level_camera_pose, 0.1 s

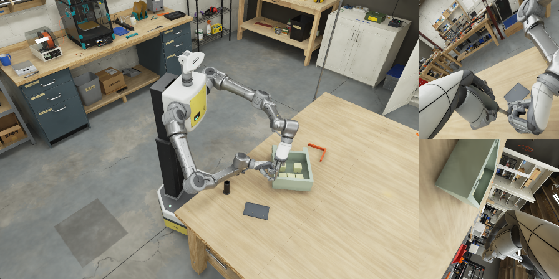R 368 1355 1122, 56 26 -79, 82 -5 57, 0, tips 19 44 122, 20 56 123, 7 48 69, -11 46 61. L 366 1234 1122, 6 100 6, 42 -8 91, 21, tips 16 -31 133, 27 -68 134, 7 -70 134, -11 -46 60. Base. Camera 1554, -1 68 74, 100 1 0
R592839531556526421582495557000t500500500i500500500m500500500r500500500 L592808531506600506542492591021t500500500i500500500m500500500r500500500 B500500500

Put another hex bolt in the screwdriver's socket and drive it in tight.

R592840530556526421582495557000t502505498i501495498 L591808531506600506542492591006t494467486i497512496m499519490r500501500
